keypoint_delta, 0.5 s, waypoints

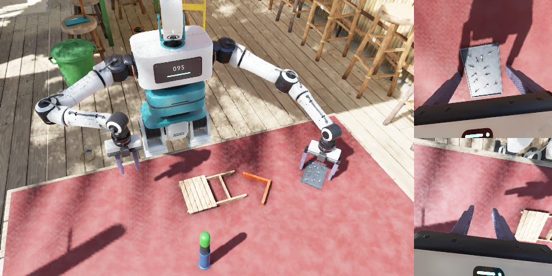R -302 1019 806, 0 100 0, 95 0 32, 49. L 528 1168 917, 1 100 0, 88 -1 -48, 122. Base. Camera 1186, 1 72 69, 100 -1 0

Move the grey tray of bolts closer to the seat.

R500500499500501501500501501 L501504500463501520533499480 B500500500
